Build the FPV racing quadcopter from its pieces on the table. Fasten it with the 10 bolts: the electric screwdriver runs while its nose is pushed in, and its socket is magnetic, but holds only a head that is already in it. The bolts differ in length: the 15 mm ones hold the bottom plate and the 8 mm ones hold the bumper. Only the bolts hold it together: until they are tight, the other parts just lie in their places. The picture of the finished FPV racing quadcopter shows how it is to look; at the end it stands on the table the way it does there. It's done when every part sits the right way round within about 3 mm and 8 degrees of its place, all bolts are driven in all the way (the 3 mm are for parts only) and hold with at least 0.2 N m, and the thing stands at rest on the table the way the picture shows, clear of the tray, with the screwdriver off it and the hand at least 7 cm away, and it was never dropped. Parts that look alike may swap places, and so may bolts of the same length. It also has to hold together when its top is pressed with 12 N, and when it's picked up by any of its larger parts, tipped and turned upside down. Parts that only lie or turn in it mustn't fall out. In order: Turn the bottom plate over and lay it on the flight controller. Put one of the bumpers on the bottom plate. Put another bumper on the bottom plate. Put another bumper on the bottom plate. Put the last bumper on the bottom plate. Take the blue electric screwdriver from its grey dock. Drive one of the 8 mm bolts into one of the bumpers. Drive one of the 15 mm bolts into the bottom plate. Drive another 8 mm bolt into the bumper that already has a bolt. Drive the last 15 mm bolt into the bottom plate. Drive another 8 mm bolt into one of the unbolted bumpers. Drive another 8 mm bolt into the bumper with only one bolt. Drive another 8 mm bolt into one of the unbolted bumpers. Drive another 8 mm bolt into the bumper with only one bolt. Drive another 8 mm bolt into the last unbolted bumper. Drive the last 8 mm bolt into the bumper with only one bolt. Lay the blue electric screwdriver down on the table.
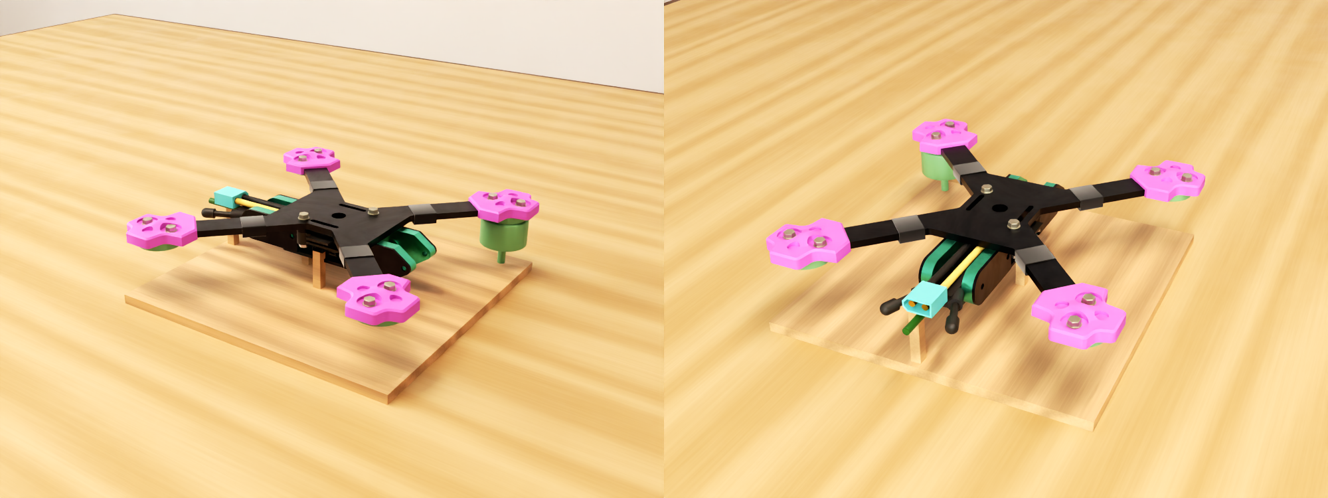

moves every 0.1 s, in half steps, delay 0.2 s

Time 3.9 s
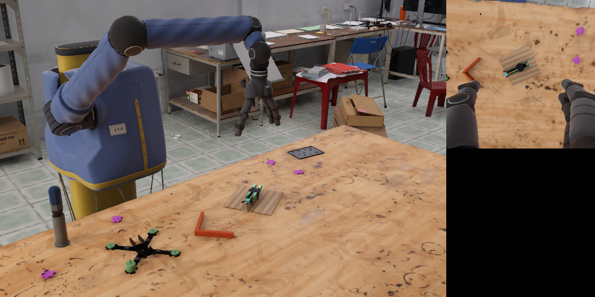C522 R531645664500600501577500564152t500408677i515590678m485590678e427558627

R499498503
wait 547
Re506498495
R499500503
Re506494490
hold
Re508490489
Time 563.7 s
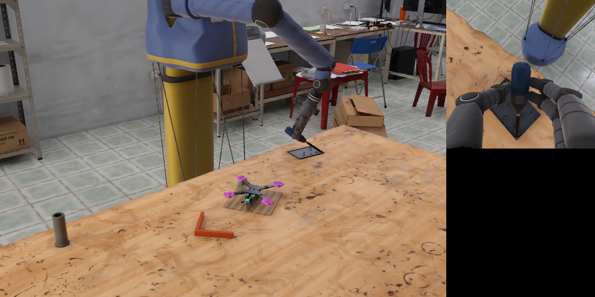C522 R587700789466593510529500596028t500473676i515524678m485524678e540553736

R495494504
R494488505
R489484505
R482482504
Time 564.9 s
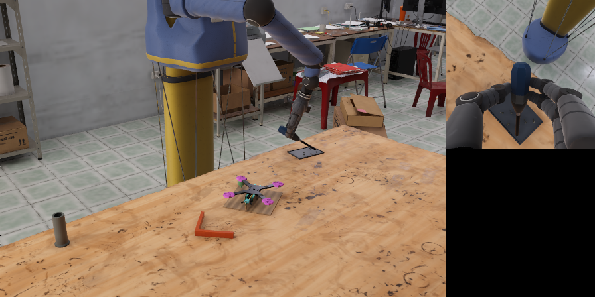C522 R579698789469595509529500596028t500473676i515523677m485524678e534551731

hold
hold
hold
hold
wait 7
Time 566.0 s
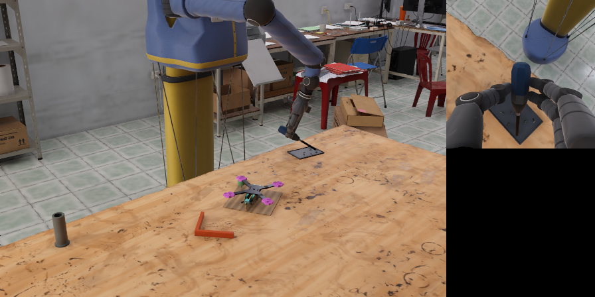C522 R579698789469595509529500596028t500473676i515523677m485524678e534551731

hold
hold
hold
hold
hold
hold
hold
hold
hold
Ri500482494
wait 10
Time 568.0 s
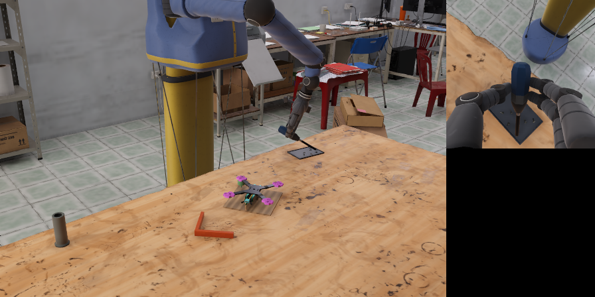C522 R579698789469595509529500596028t500473676i515523678m485524678e534551731

hold
hold
hold
hold
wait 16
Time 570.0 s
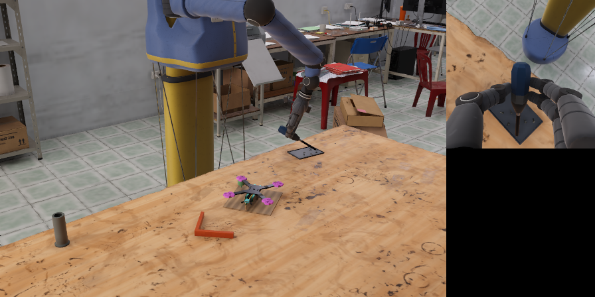C522 R579698789469595509529500596028t500473676i515523678m485524678e534551731

hold
hold
hold
hold
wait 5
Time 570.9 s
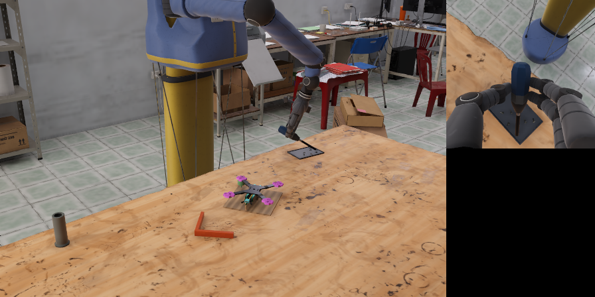C522 R579698789469595509529500596028t500473676i515523678m485524678e534551731

hold
hold
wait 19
R499492503
R498480501
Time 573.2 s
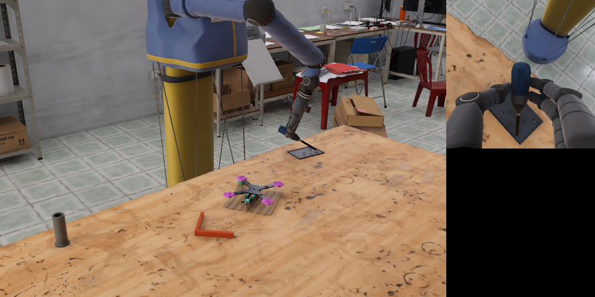C522 R579698789469595509529500596028t500473676i515523678m485524678e534551731

R498466496
R495454494500502500500
R491450491501506502500
R491452486503516505500
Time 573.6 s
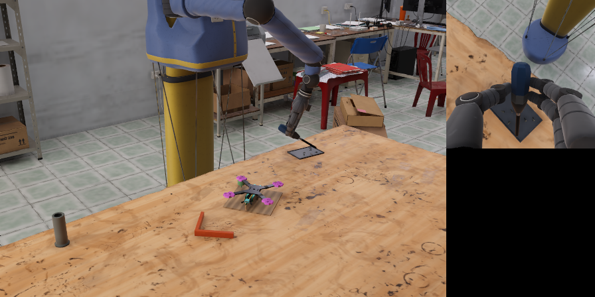C522 R579693788470595509529500596028t500473676i515523678m485524678e532547729

R492454484504526509500
R490442478506538513500e457486472
R484428472508550516500
R480416463511560519500
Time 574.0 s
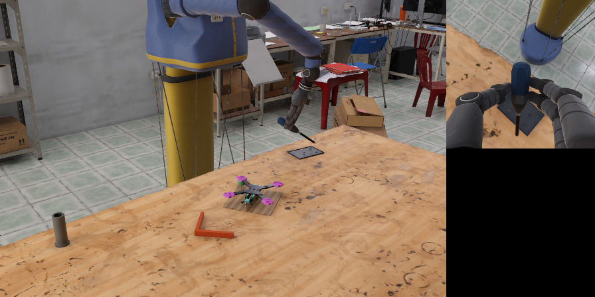C522 R576682784467593518546499589028t500473676i515523678m485524678e524543724

R472416456516566519500e394500442
R464424444519568517500
R458438436520566515500e362506440
R454454431521562512500
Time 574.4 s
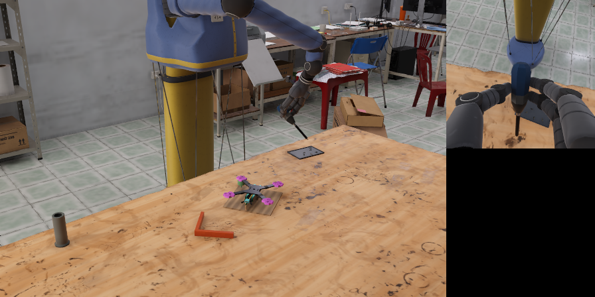C522 R572667777468587539577500564028t500473676i515524678m485524678e501542712

R451466430520558508500e353526453
R451482430520554506500
R454488431520554504500
R452498432521554501500
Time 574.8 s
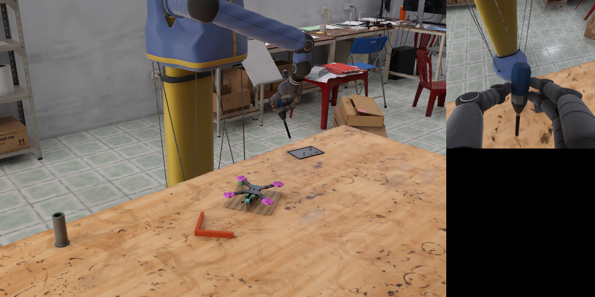C522 R563658762484577561597500525028t500473676i515524678m485524678e470546702

R453494430520554499500
R453494430519554498500
R453496430520554495500
R453498430519556493500e339544524
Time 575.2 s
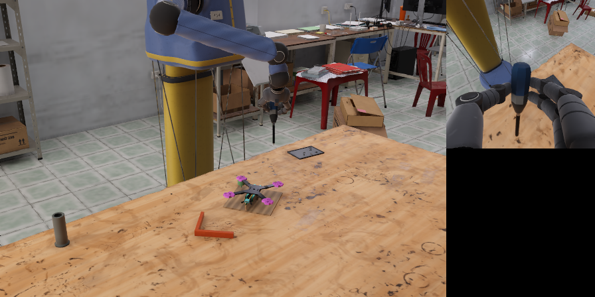C522 R553657747510567573599501486028t500473676i515524678m485524678e436558700

R452498428518556491500
R450496429519558489500
R448498429518560487500
R445498427516562483500
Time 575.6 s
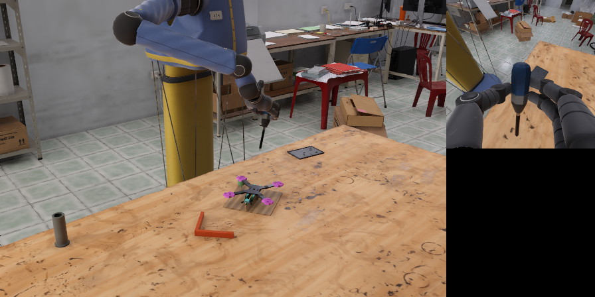C522 R544657732542556571586501448028t500473676i515524678m485524678e402566707

R442498426515564481500
R441502424512566479500
R443504423511568477500
R442502421508570474500
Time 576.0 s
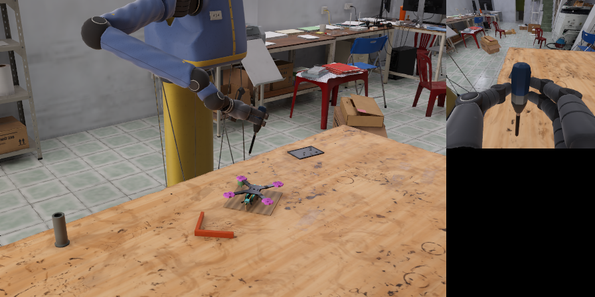C522 R533657715575543551555502417028t500473676i515524678m485524678e372570721

R443500423505570473500
R448498429503564474500
R458498440500558478500
R468502453498548483500
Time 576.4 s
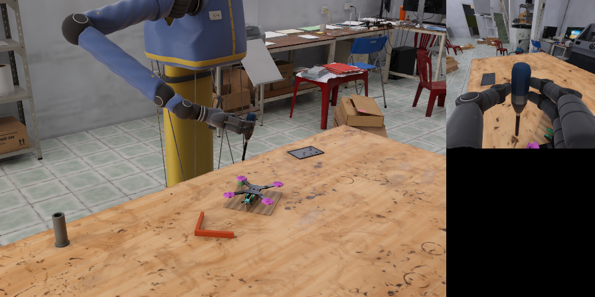C522 R520658695597525506506501400028t500473676i515524678m485524678e357567732

R478506468498536486500
R490516485499524489500
R496526497499516494500
R502528504498508496500
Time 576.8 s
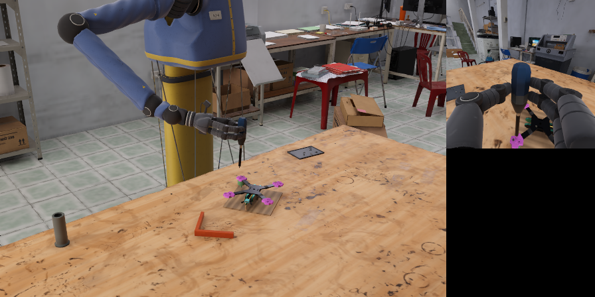C522 R514660686597516480479501402028t500473676i515524678m485524678e356570733

R501524506
R503512505e513514489
hold
hold
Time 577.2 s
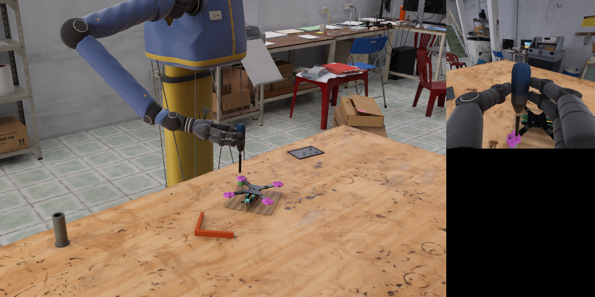C522 R514665686596515476476500403028t500473676i515524678m485524678e359574732

Rm500482493
R500500504500500500500
hold
hold
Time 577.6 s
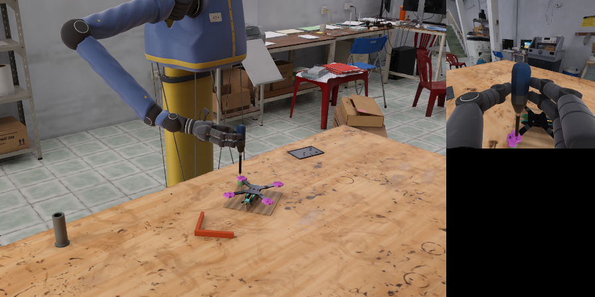C522 R514665686596515476476500403028t500473676i515524678m485524678e359574731

hold
hold
R500494504
hold
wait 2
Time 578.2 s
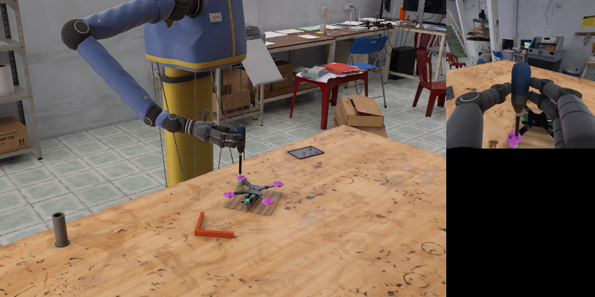C522 R514665686596515476476500403028t500473676i515524678m485524678e359574731

hold
hold
hold
hold
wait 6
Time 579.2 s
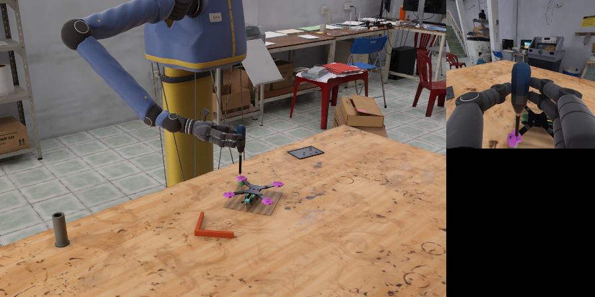C522 R514665686596515476476500403028t500473676i515524678m485524678e359574731

hold
R501498502
R501504502
R501506502499500498500
R502506504
R502504504
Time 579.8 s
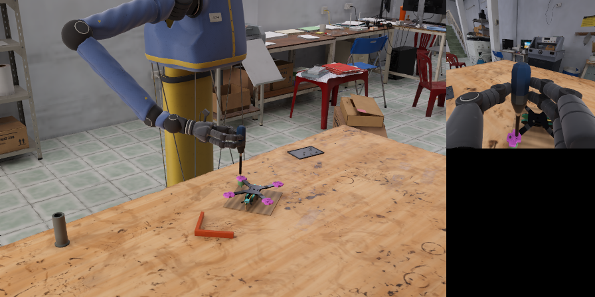C522 R514667686596514476476500403028t500473676i515524678m485524678e359575731

R502500504
R499498503
hold
hold
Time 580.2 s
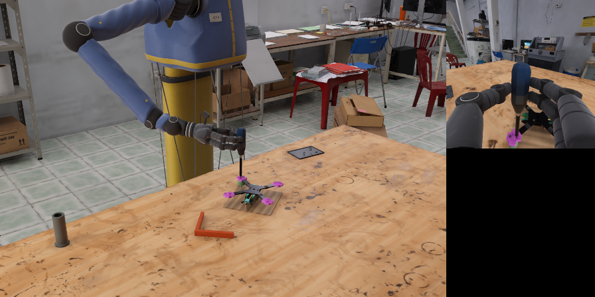C522 R515668686596514476476500403028t500473676i515524678m485524678e360576730

Rm500482494
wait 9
R501498502
hold
R502500504
R500500504
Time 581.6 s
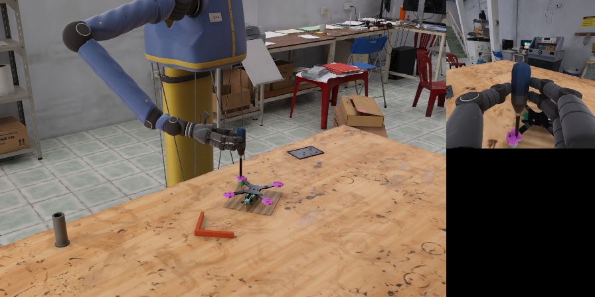C522 R515669686596514476476500403028t500473676i515524678m485524678e360576730

R500500504
R499500503
R501500502
hold
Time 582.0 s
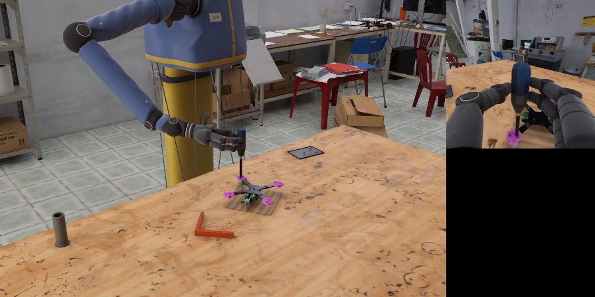C522 R515669686596514476476500403028t500473676i515524678m485524678e361577730

hold
hold
hold
hold
hold
Ri500481493
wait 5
R500500504
R500506504
R499510503
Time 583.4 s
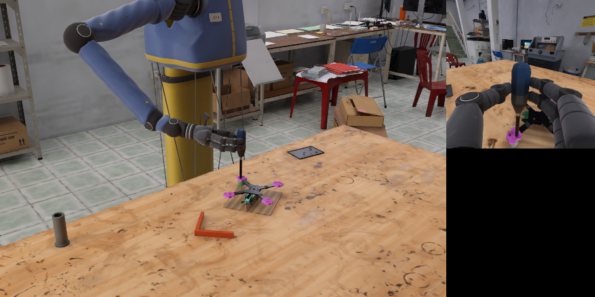C522 R515670686596514476476500403028t500473676i515524678m485524678e361577730

R499512503
hold
hold
hold
